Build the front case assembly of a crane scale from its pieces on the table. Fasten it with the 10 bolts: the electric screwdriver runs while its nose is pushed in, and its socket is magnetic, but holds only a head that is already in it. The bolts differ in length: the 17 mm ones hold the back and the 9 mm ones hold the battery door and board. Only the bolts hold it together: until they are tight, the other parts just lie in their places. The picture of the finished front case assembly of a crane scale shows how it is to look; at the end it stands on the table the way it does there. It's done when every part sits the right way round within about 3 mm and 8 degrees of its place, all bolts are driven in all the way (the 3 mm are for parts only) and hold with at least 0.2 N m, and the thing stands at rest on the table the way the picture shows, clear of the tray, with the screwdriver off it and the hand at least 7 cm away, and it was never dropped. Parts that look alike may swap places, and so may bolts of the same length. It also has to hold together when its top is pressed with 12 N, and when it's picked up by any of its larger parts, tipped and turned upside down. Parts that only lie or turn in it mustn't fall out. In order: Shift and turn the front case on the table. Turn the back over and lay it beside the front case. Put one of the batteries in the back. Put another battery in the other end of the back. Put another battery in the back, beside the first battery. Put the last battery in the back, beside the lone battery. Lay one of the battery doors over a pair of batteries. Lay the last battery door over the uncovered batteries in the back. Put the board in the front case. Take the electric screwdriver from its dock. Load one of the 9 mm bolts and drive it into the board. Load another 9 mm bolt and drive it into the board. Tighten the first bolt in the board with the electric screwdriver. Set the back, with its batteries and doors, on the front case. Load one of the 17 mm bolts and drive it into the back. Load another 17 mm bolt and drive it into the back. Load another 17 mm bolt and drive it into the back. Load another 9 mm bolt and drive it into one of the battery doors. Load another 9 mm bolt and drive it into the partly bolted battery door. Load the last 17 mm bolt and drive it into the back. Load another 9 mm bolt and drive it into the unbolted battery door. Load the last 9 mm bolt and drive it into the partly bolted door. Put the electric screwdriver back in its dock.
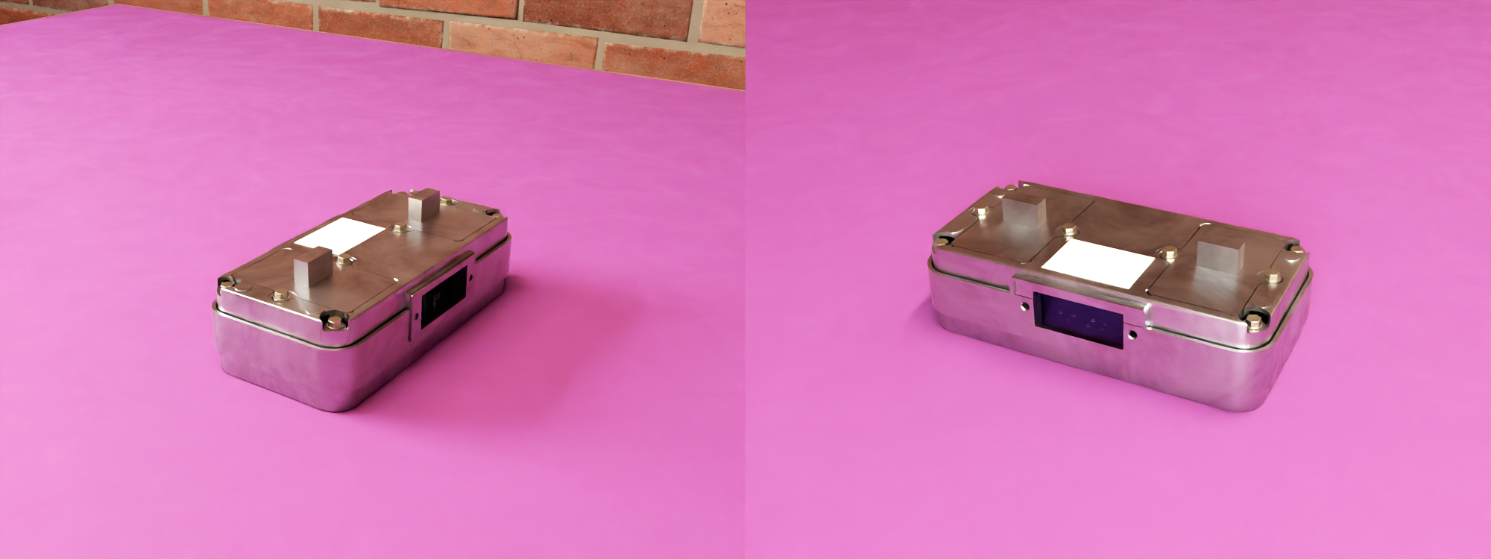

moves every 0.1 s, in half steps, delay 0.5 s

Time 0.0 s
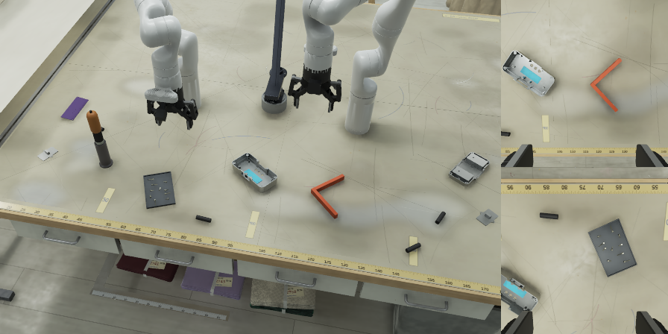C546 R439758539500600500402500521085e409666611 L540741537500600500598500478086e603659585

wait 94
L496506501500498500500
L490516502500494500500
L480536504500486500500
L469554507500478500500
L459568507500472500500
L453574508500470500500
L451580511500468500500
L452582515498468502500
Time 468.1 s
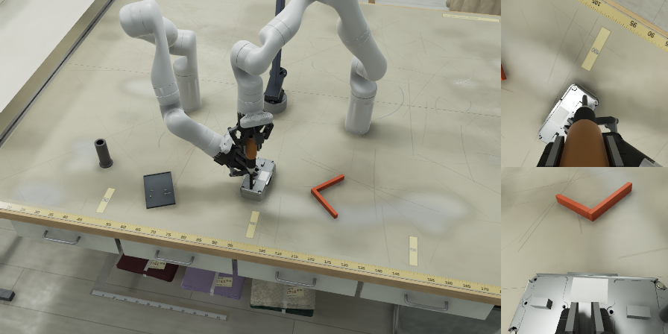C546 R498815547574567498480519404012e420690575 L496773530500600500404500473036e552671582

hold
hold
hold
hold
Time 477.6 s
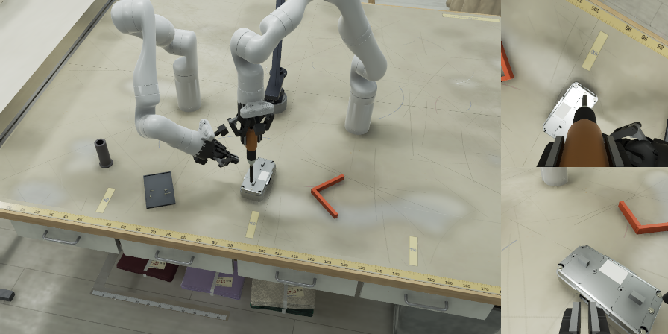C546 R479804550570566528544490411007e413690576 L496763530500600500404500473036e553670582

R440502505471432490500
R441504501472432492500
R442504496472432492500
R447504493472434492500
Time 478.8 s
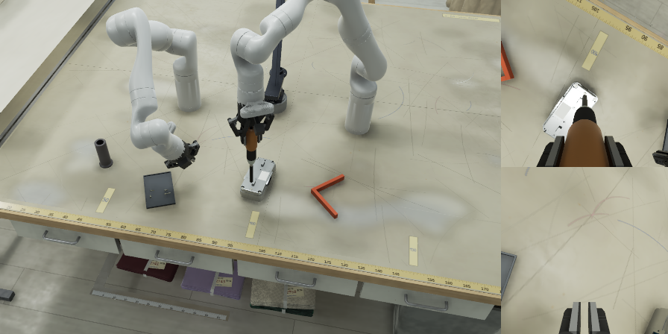C546 R443805550520584550580456542007e410695573 L496763530500600500404500473036e553670582

R449510481472438492500
R451508480472440492500
R453508482474442493500
R455510481474442493500
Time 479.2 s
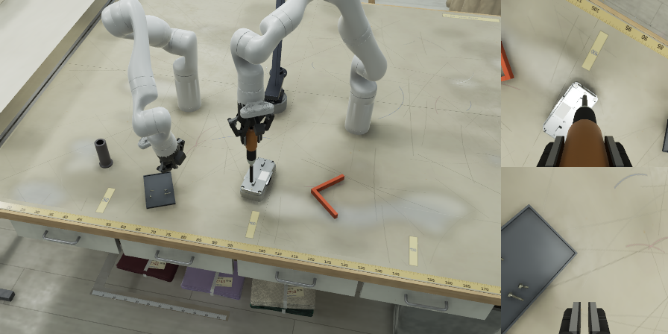C546 R432807547505593537548465581007e407690578 L496763530500600500404500473036e553670582

R459518482476446493500
R464532485478456493500
R479538490485470495500
R491532498e475518497
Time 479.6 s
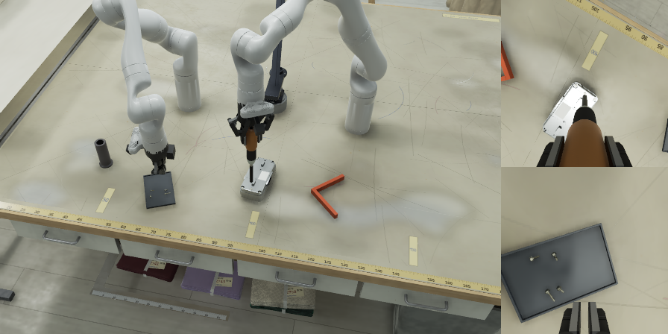C546 R421809542498598518504482598007e400685586 L496763530500600500404500473036e553670582

R498520500
hold
R500502500500500500500
hold
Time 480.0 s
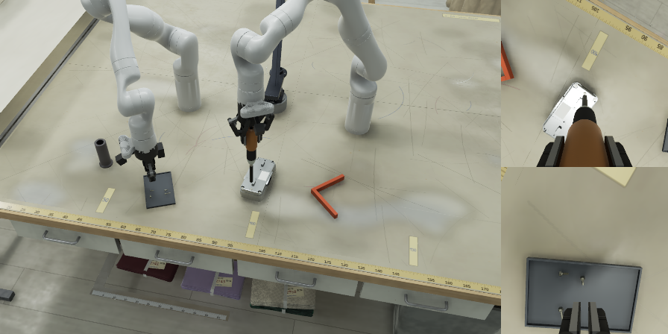C546 R413814538500600501467498594007e391684593 L496763530500600500404500473036e553670582

hold
hold
hold
hold
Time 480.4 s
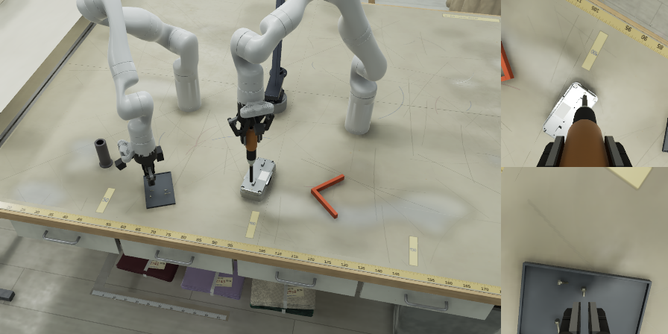C546 R413818538500600500464500593007e387687593 L496763530500600500404500473036e553670582

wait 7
R502502500
R504510501
R509520504
R511526506
R509524502
R502520502
R498516500
R500514498
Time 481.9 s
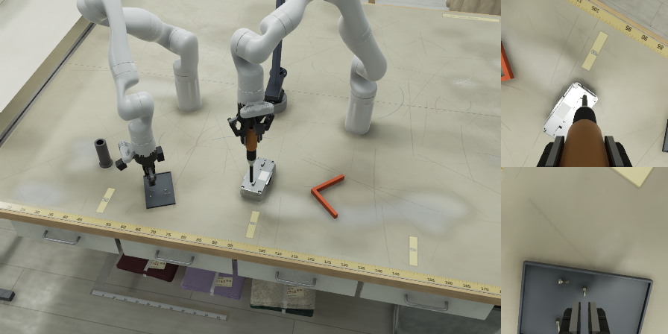C546 R413819538500600500464500593007e388687592 L496763530500600500404500473036e553670582

R500512498
R498510500
R498508502
hold
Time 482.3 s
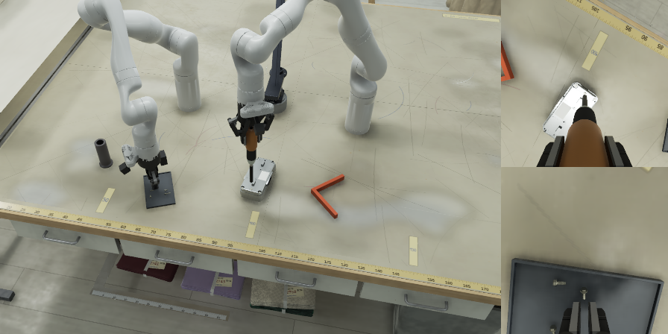C546 R414824539500600500464500593007e388689589 L496763530500600500404500473036e553670582

hold
R500502500500500500495
hold
hold
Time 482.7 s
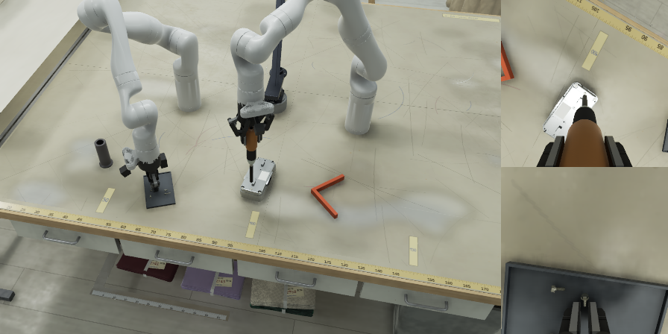C546 R414826539500600500464500593007e388691588 L496763530500600500404500473036e553670582

hold
hold
hold
hold
hold
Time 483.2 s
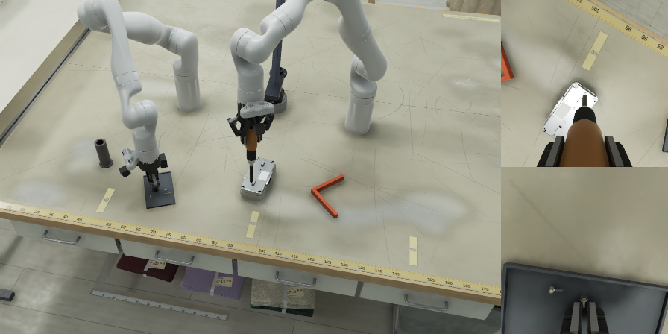C546 R414827539500600500464500593001e388691588 L496763530500600500404500473036e553670582

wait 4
R500502500500502498500
R500498500501508496500
R500490500503516493500
R502474500504530489500
R502460500507544484500
R509454504510554479500
R515454511515560476500
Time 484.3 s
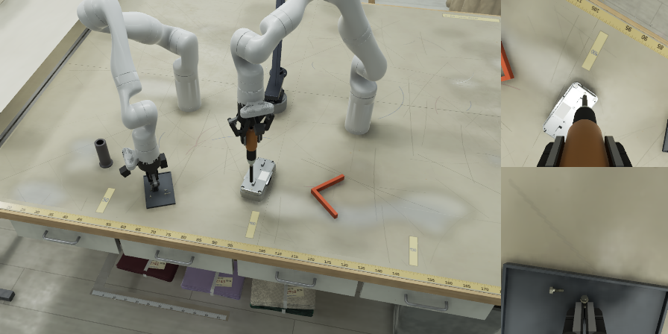C546 R414827539500600500465500594002e388691588 L496763530500600500404500473036e553670582

R526458515517564476500
R535462519522564477500
R540468526524562476500
R543470527526562478500
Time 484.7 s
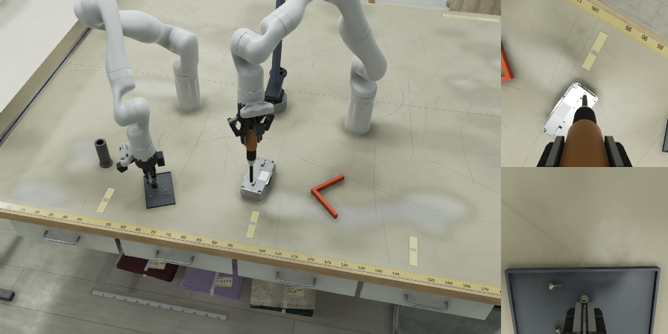C546 R415821539510599502490499600002e383689593 L496763530500600500404500473036e553670582

R545474529530562479500
R545472527534560478500
R542474526536558478500
R544478525538556479500
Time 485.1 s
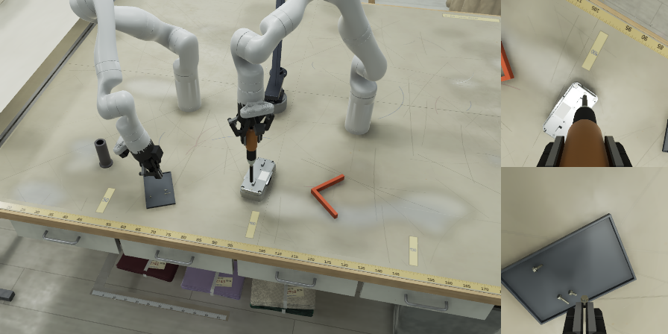C546 R421812543528596507535483592002e381687598 L496763530500600500404500473036e553670582

R548480522541552481500
R549482516543552482500
R548486512545550482500
R547490510548548483500
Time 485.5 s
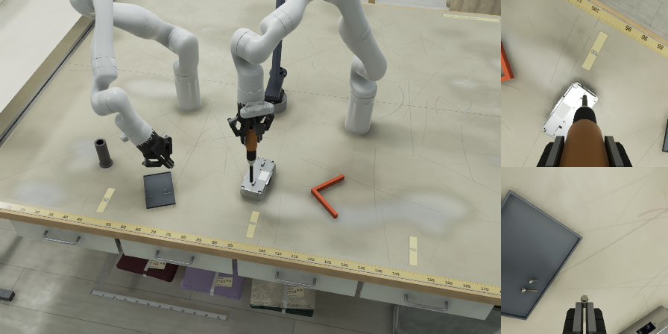C546 R429807548544589510564461566002e380686600 L496763530500600500404500473036e553670582

R546492506550546483500
R550496503552544485500
R553502499554540484500 L497494507500506500500
R554506492556538484500 L493488516500512500500
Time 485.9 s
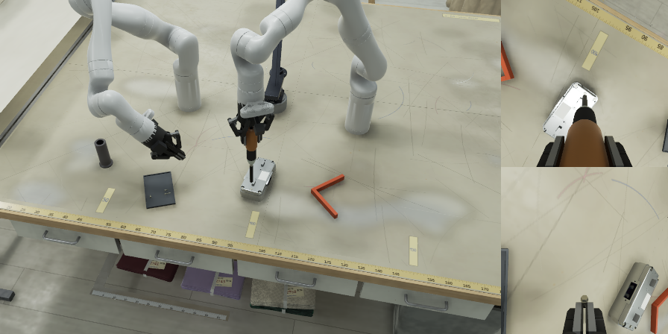C546 R441802553562577514575436515002e380688598 L496763530500600500404500473036e553670582

R553510488558536485500 L486478530500522500500
R553514488561534487500 L482470541500534500500
R552516487561532487500 L478464548500540500500
R551516483561528487500 L476462548498542500500
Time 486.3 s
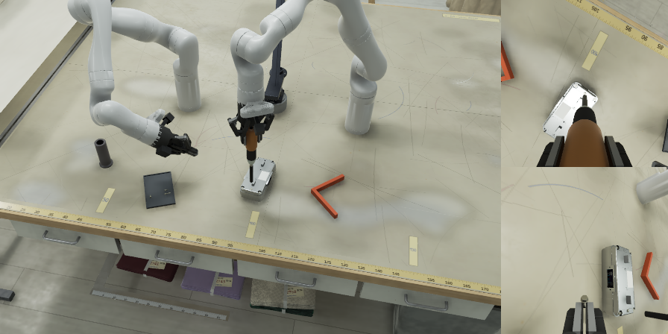C546 R451800555576563517565432465002e380693592 L496763530500600500404500474036e553670582

R554516484563526486500 L478464550500542500500
R556516484563522486500 L478464548500542500500
R558510492551516489500 L479472545500538500500
R555502500533510493500 L484486538500534500500
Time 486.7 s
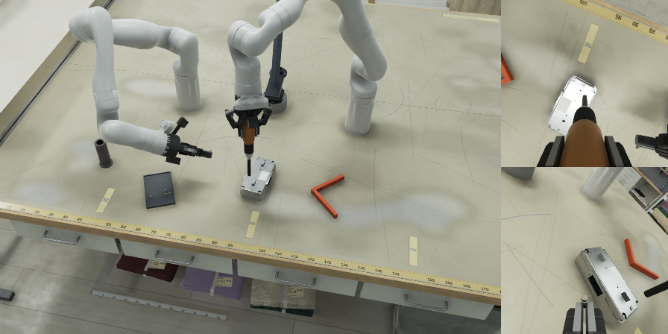C546 R461802553585549520547448428002e381701583 L494760535500600500401500489036e554669585

R544498505516506499500 L491504524502522500500
R530498506e503502497 L496512511
R515496503500500500500 L500512502
hold
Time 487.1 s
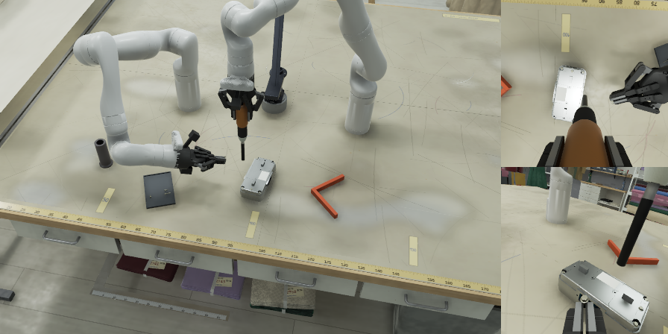C546 R474806549593529522526490404002e385718570 L488751547500600499403500524036e555667589

L500498498
hold
hold
hold
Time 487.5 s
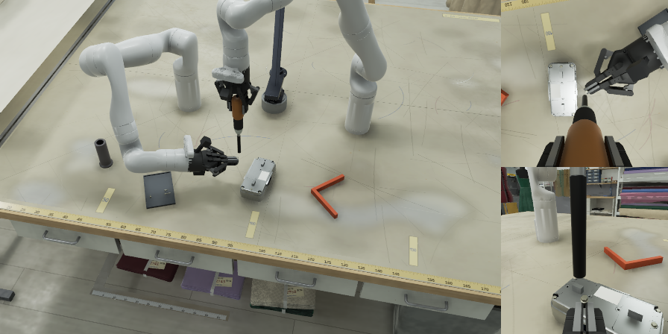C546 R482805550595524522522500403002e387719568 L486752551500600500407500537036e555667590

hold
hold
hold
hold
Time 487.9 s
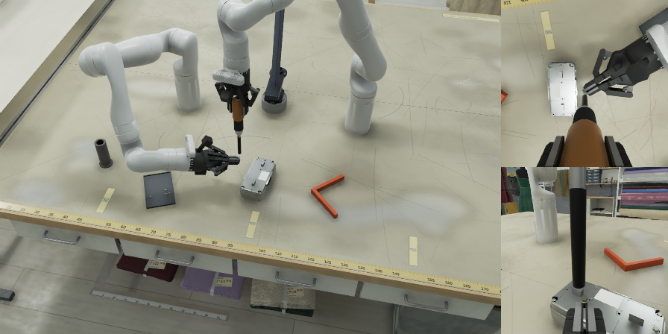C546 R483805550595524522522500403002e386719568 L487753551500600500407500537036e555667589

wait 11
L499502496
L497508495
L498510492
L499508496
L500504498
L500504500
hold
hold
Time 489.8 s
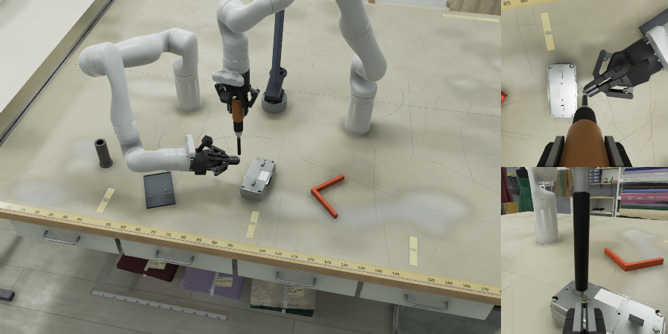C546 R483805550594524522522500403002e386719568 L486754550500600500407500537036e554667589

hold
R500498500
hold
hold
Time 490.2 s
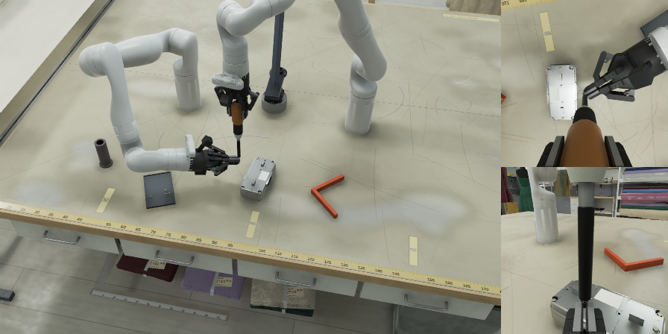C546 R483805550594525522522500403002e386719568 L486755550500600500407500537036e554667588

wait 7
L500500500500490500500
L500500500500466500500
L500500502500448500500
L500500502498444500500
L502500500500444500500
L500498500500442500500
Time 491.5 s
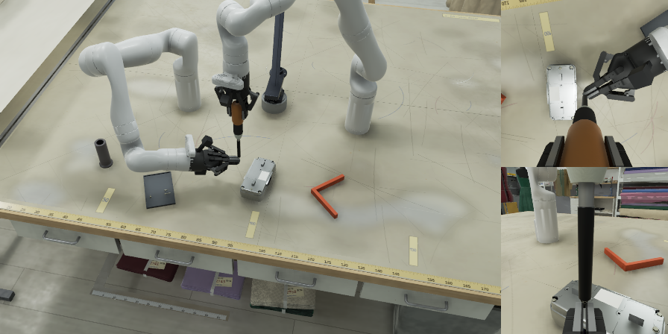C546 R483805550594525522522500403002e386719568 L486755550500600500407500536036e554667588

L500498500500454500500
L500498502500476498500
L500500500
L500500500500500500500
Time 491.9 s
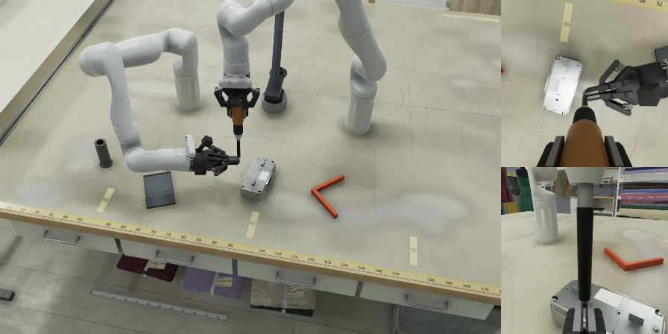C546 R483805550594525522522500403002e386719568 L486755550500600500400500494036e553667591

hold
hold
hold
hold
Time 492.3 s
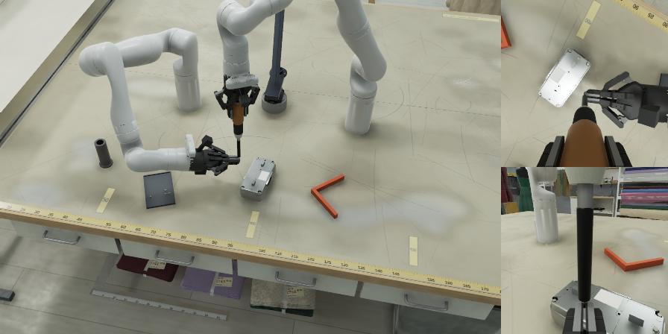C546 R483805550594525522522500403002e386719568 L486755550500600500404500473036e552667592

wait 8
L500500500
hold
hold
hold
L502500500
hold
hold
hold
hold
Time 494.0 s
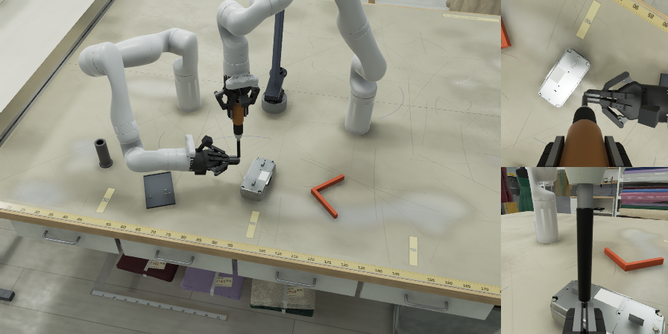C546 R483805550594525522522500403002e386719568 L486755550500600500404500473036e552667592

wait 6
L500498500
L500496500
hold
L500496500
hold
hold
hold
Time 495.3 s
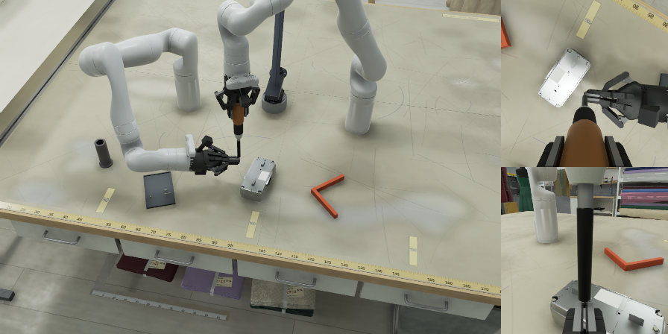C546 R483805550594525522522500403002e386719568 L487755550500600500404500473036e552667592

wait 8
L500500500
L500502500
L500504500
hold
hold
hold
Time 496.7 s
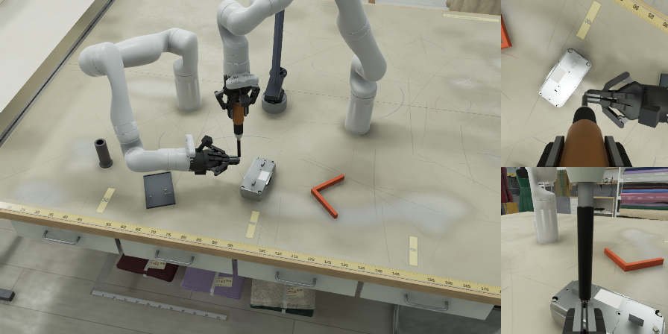C546 R483805550594524522522500403002e386719568 L487755550500600500404500473036e552667592

hold
hold
hold
hold
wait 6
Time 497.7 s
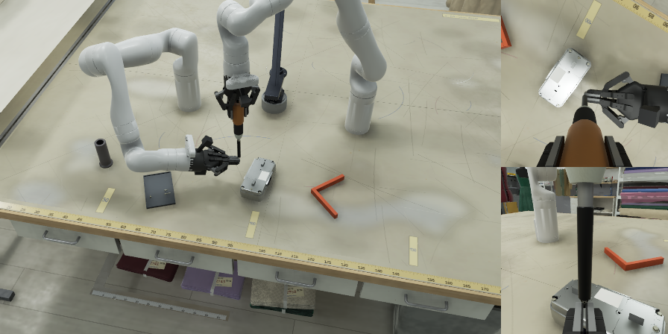C546 R483806550594525522522500403002e386719568 L487755550500600500404500473036e552667592

L500500498
hold
L499500496
L499500496
hold
L502500500
L502500502
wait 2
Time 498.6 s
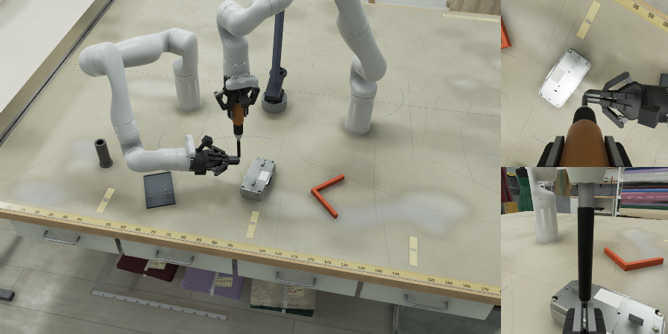C546 R483805550594524522522500403002e386719568 L486756550500600500404500473036e552667592

hold
L500498500
hold
hold
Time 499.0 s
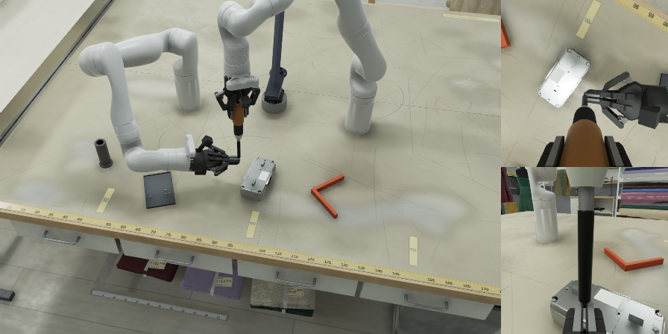C546 R483805550594525522522500403002e386719568 L487756550500600500404500473036e552667592

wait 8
R500500500500500500514
R500500500500500500506
hold
hold
hold
L502496502
R497502503500502502500 L507496503
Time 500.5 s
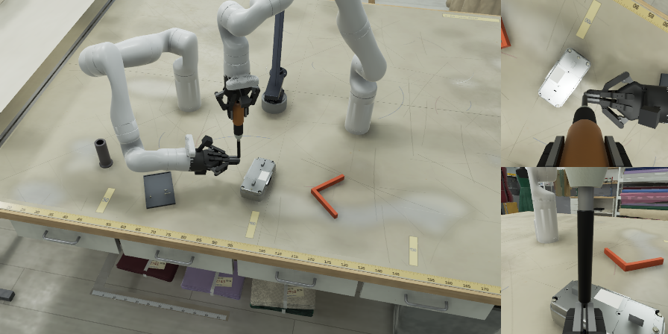C546 R483805550594525522522500403002e386719568 L487756550500600500404500473036e552667592

R488502511504504507500 L509496502
R480504519508510517500 L517496502
R479506525513518532500 L529498502
R498504519516524544500 L539504490
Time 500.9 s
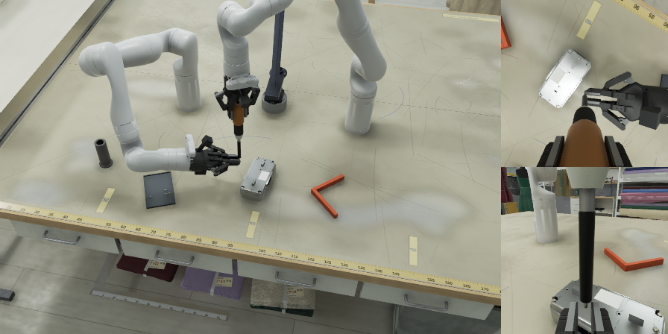C546 R483805550594525522522500403012e386719568 L487756550500600500404500473036e552667592

R539502500516528546500 L541518471500500498500
R571504487516530544500 L538530457
R580508481513530540500 L532536460498500498500
R573512480509528533500 L524536468
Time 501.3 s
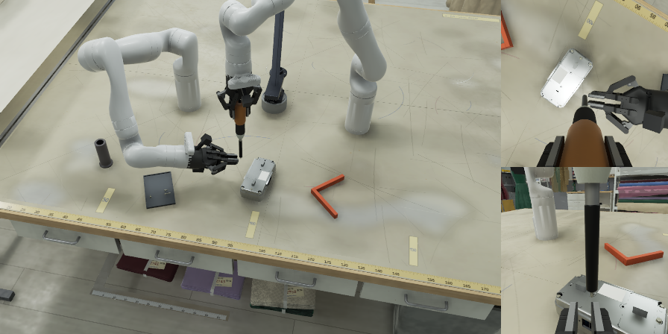C546 R481806552594530519519504402012e386714571 L489756550500600500404500473036e554666593

R552526487504516520500 L511534483
R529532494502506508500 L503526493
R512532497500502502500 L498520502
R506524501 L500514502
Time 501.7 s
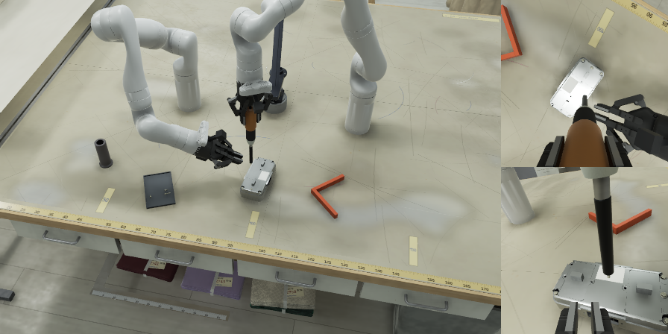C546 R489807552581559505492519402012e409689579 L498760544501600500404501473036e558665591

R500520502
R499516504 L500500498
R500518508
R498520509
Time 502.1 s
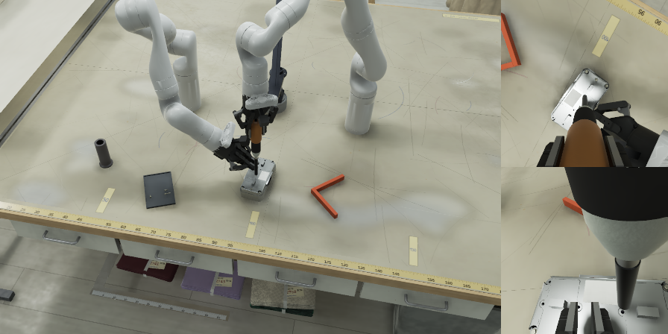C546 R499812550573568500480521404012e417687578 L500767541501600499404501473036e557665590

R498520509
hold
hold
hold
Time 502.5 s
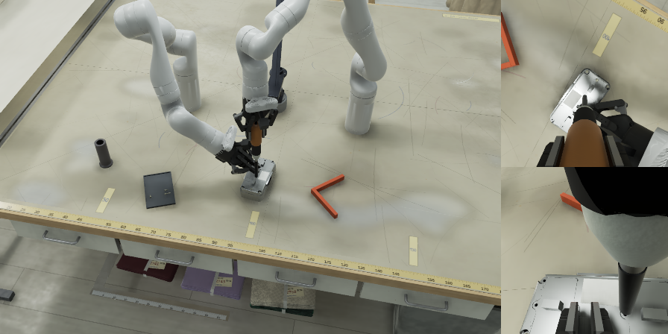C546 R500815550573568499480520404012e416690575 L500769541501600498404501473036e557665590

hold
hold
hold
hold
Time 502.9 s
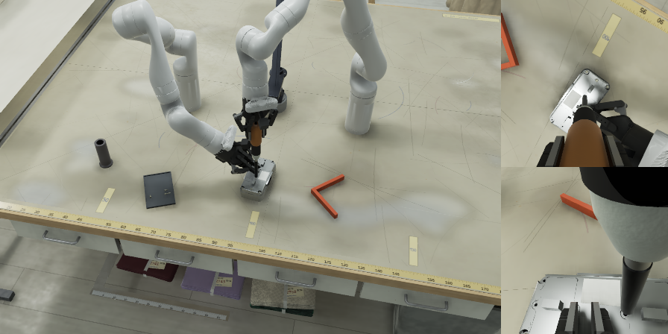C546 R500815550574567498480519404012e415691575 L500769541501600498404501473036e557666590

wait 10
L500500500
L498502500
L498506500
L498508502
L500506502
L500504500
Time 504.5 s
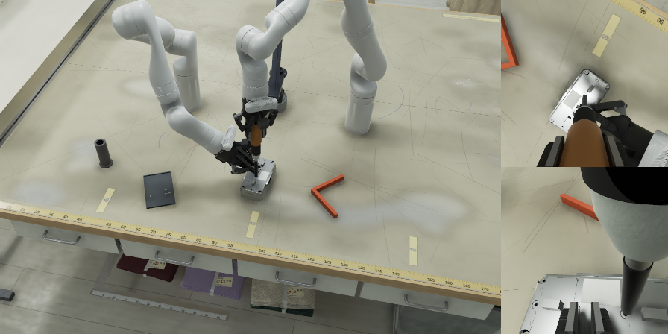C546 R500815550574567498480519404012e415691575 L500769541501600498404501473036e557666590

hold
hold
L500498500
hold
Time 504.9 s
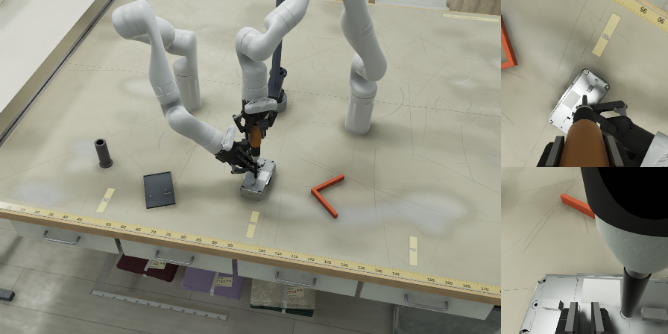C546 R500815550574567498480519404012e415691575 L500771541501600498404501473036e557666589

hold
hold
hold
hold
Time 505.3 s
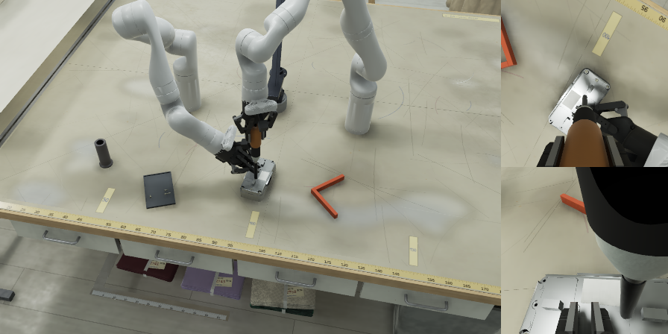C546 R500815550574567498480519404012e415691575 L500771541501600499404501473036e556666589

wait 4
L500500500
L502504500
L502508502
L502508502
L502510502
L502510502
L502512502
hold
